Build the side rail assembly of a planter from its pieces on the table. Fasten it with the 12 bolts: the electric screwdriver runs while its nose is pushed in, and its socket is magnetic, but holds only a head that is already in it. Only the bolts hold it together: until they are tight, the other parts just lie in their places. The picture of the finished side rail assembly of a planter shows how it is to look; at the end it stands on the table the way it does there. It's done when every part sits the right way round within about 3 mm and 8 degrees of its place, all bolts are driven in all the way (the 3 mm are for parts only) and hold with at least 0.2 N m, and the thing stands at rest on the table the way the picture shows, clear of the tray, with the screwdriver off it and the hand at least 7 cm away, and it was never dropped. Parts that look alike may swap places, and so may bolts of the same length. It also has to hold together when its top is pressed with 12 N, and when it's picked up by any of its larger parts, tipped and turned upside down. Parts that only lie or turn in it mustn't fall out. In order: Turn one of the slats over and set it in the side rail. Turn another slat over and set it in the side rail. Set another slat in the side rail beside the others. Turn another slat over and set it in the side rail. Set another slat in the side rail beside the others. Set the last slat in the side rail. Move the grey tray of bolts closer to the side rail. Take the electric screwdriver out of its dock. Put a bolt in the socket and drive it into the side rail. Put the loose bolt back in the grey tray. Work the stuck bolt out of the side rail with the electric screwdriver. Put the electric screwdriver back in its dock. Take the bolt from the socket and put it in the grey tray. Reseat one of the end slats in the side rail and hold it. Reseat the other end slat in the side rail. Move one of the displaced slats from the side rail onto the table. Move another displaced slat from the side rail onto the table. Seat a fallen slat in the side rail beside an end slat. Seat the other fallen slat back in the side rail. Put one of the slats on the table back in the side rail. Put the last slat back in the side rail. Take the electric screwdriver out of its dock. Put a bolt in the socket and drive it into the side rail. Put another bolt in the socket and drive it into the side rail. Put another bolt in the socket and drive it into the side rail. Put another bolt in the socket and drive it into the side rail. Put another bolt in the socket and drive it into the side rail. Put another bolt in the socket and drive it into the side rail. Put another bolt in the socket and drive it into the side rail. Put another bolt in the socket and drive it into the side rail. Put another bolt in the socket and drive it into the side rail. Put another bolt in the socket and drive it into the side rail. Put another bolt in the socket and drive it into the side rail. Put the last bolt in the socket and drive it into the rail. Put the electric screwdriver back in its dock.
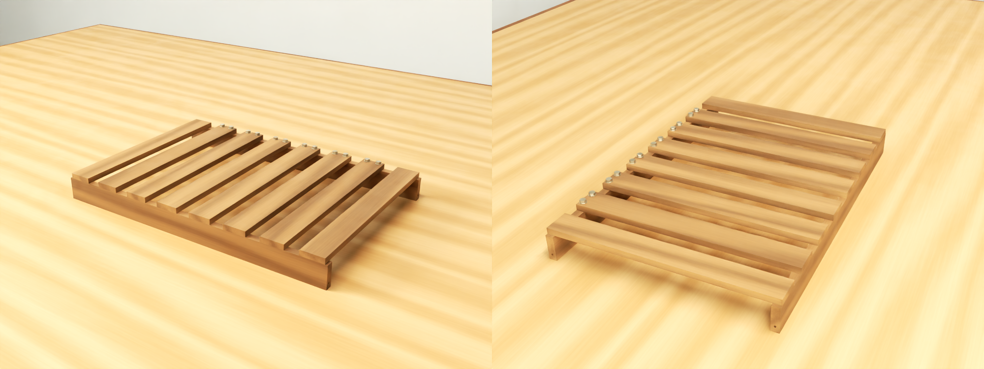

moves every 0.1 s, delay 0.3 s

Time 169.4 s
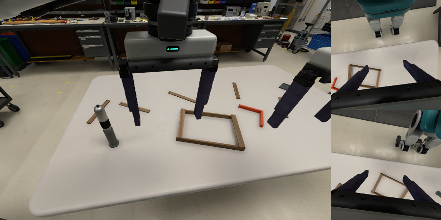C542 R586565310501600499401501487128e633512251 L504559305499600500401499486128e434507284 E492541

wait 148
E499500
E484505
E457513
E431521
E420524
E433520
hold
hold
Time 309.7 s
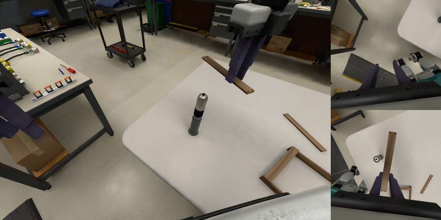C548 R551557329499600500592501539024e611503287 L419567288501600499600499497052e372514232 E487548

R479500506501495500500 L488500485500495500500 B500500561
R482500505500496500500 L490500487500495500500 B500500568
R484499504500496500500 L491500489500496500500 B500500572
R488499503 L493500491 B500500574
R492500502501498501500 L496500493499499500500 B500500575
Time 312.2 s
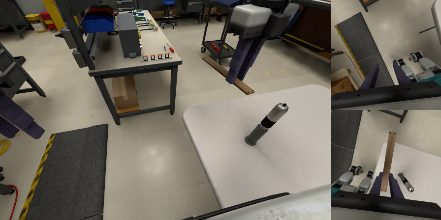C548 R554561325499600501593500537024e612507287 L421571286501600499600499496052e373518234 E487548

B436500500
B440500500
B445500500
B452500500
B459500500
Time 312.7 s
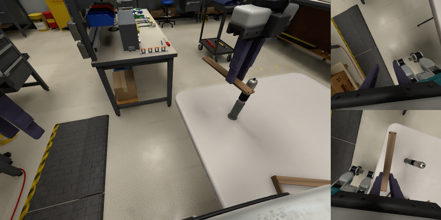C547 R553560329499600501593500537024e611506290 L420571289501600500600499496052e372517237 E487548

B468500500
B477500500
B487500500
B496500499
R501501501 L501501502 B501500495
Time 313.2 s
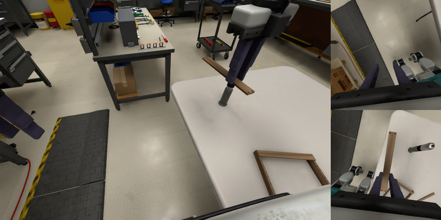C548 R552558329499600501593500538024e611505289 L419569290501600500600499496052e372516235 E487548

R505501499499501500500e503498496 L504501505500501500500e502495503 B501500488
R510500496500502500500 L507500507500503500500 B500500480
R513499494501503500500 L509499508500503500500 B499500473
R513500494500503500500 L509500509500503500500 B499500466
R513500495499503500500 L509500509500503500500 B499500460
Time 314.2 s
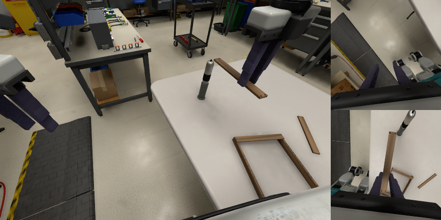C548 R563558327499600501596501528024e617507284 L427569301501600499599499486052e375513244 E487548

R509499496 L507499506501502500500 B500500428
R508499496500502500500 L506500505500502500500 B500500425
R506500496 L505500504500502500500 B500500423
R505500497499501500500 L505500504 B500500420
R505500497499501499500 L504500503501501500500 B500500418
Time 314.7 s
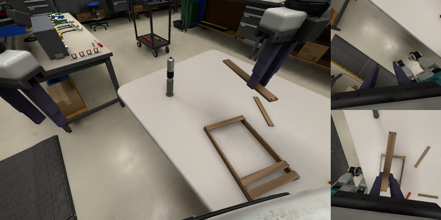C548 R566558324500600501597500523024e617509281 L428569305501600499598499481052e374512249 E487548

R504500498500501499500 L503500502 B500500418
R503500498 L502500501500501500500 B500500418
L501500501 B500500417
B500500418
B500500420
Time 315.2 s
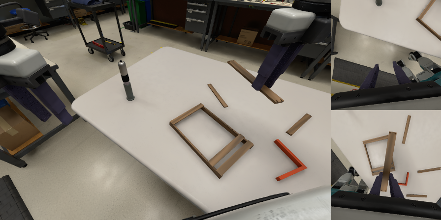C548 R571560322500600501597500524024e626513278 L434570302501600499598499482052e383513249 E487548

R498500501 L498500498 B500500422
R496500502 L497500497500499500500 B500500425
R495500502500499500500 L496500497 B500500428
R494499503 L495500497500499500500 B500500432
R494499503500498500500 L495500496501498500500 B500500437
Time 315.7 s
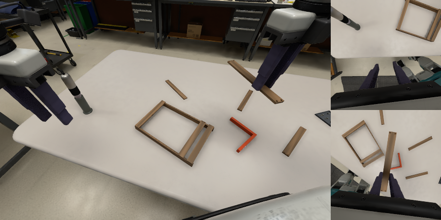C548 R568556319500600501598500521024e620509276 L431566302501600499598499479052e377509247 E487548

R493500504500498500500 L494500495501498500500 B500500442
R491500504500498500500 L493500494500498500500 B500500447
R490500505500498500500 L493500494500497500500 B500500453
R490500505500497500500 L492500493500497500500 B500500460
R489500505500497500500 L492500493500497500500 B500500466
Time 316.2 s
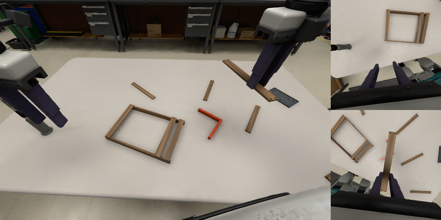C548 R569561325500600501597500525024e623513282 L432572303501600500598499482052e380515249 E487548

R489500505500497500500 L492500492500497500500 B500500473
R488500506500497500500 L491500492500497500500 B500500480
R487500506500497500500 L490500491500497500500 B500500487
R487500505501497500500e490492506 L491500491500497500500 B500500494
R488499505501497500500 L491500491500497500500
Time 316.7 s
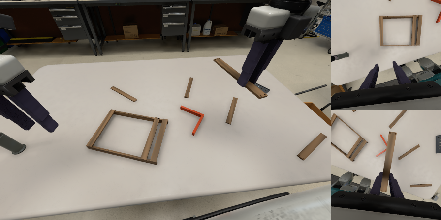C549 R561560326500600500595500532024e618509283 L426571295501600500599499490052e376515240 E487548

R489499504 L493500492
R493500503500499500500 L496500495500499500500
R498500502500499501500
R500500500
R499500500 L499500500
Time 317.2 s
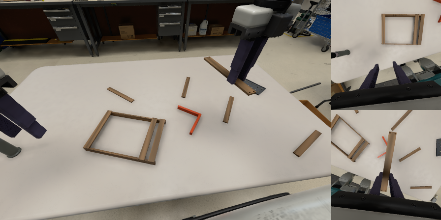C549 R554560329500600501593500537024e613505287 L421570290501600500600499495052e374517235 E487548

hold
hold
hold
hold
hold
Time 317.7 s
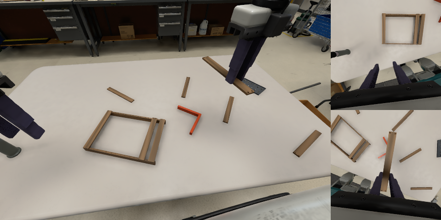C549 R553560330499600501593501537024e613505287 L421570290501600500600499496052e373517234 E487548

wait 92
R499500500500501501500
R495501499499503503500 L503501502501502498500
R490503498498506506500 L507503504502505495500
R483505498497511510500 L513505506503509491500
R476507497495515515500 L517506508504512487500
R472508496492518518500 L520507511505515485500
R470508495490519519500 L522508512507516484500
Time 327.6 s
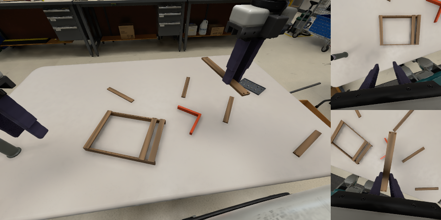C549 R550561329492600499595508531024e613506287 L423571291506600502599494490052e373518233 E487548

R469508495489519519500 L523508513509516483500
R468507495488519519500 L522507512510516483500
R468507495486519519500 L522506512511515484500
R469507496484518518500e506513498 L522506513512515484500
R469507496483516518500 L521506512513514484500
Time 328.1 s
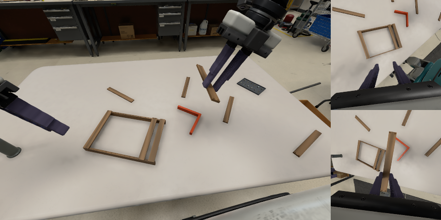C549 R533565326458591491591541493024e617513287 L434575297536593508586469460052e371525231 E487548

R469507496482515518500 L521505511514513484500
R470507496481514517500 L522505510515513485500
R471506496480513517500 L522505510516512485500
R471505495479512517500 L521505511517511485500e500513499
R472504495478511516500 L520505512517511485500
